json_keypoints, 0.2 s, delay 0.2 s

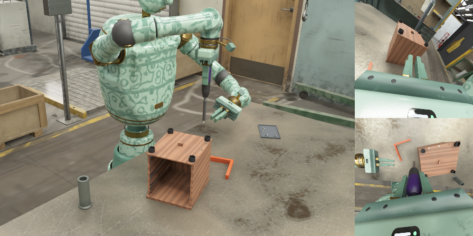R 512 -141 398, 0 0 -100, 34 -94 0, 31. L 483 -25 202, 1 -99 -16, -95 -6 32, 8. Base. Camera 1248 -1213 809, -58 71 -40, 77 64 3
{"right": {"points": [512.1, -141.6, 518.0, 503.8, -117.6, 398.0, 521.1, -165.3, 398.0]}, "left": {"points": [482.4, 93.8, 221.2, 470.1, -25.5, 206.5, 496.8, -23.7, 197.4]}, "base": [0.0, 0.0, 0.000]}

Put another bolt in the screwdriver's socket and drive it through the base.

{"right": {"points": [558.2, -222.0, 511.2, 551.7, -202.9, 391.2, 565.6, -241.3, 391.3]}, "left": {"points": [486.3, 143.5, 222.7, 478.0, 26.6, 192.9, 497.3, 34.1, 172.4]}, "base": [0.0, 0.1, 0.000]}
